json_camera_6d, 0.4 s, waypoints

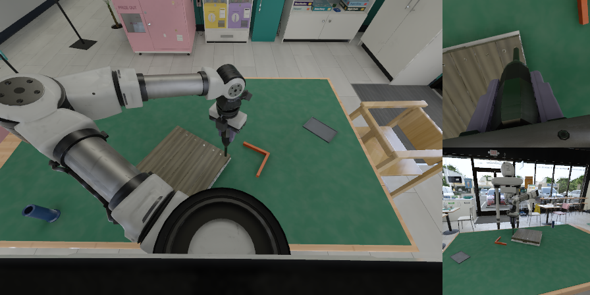R 19 -44 616, 0 54 84, 84 46 -29, 34. Base. Camera 702, 0 -53 -85
{"arm": {"position": [0.019, -0.044, 0.616], "rotation": [0.547, -0.705, 0.452, 0.837, 0.463, -0.292], "gripper": 0.034}, "base": [0.000, 0.000, 0.000]}

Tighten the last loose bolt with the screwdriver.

{"arm": {"position": [0.019, -0.042, 0.619], "rotation": [0.547, -0.705, 0.452, 0.837, 0.463, -0.291], "gripper": 0.024}, "base": [0.000, 0.000, 0.000]}
